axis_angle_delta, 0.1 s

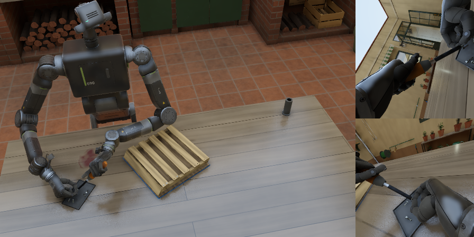R 446 -172 27, 1 82 -57, 100 -2 0, 0, tips 18 40 106, 19 53 108, 7 45 63, -10 43 56, -22 41 51. L 494 -51 125, 85 7 -51, -41 70 -59, 0, tips 66 -96 78, 21 -30 73, 6 -28 62, -11 -27 56, -28 -40 70. Base. Camera 1534 163 1415, -72 10 -68, 18 98 -4

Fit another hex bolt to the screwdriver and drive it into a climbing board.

right position: 0.0 0.1 0.0; rotation: -0.74 -0.57 0.36 0.1; thumb: 0.0 0.6 -0.3; index: 0.1 -0.6 -0.4; middle: 0.0 0.0 0.1; ring: 0.0 -0.1 0.0; little: 0.1 0.0 0.1
left position: 0.3 -0.5 0.5; rotation: -0.05 -0.69 -0.73 7.3; thumb: -0.1 0.0 0.2; index: 0.0 0.1 -0.5; middle: 0.0 -0.3 -0.3; ring: 0.0 -0.1 -0.3; little: 0.0 0.0 -0.2
